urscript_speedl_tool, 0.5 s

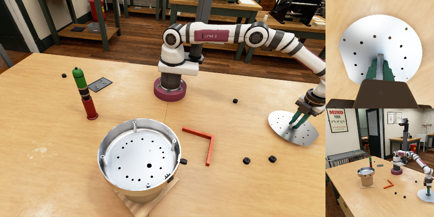R 593 521 478, 10 99 5, -43 0 90, 12. Camera 552, 3 69 72, 100 -5 0

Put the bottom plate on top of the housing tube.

speedl(in_tool([0.149, 0.032, -0.096, -0.06, 0.00, -0.57]), a=5)
rq_move(255)
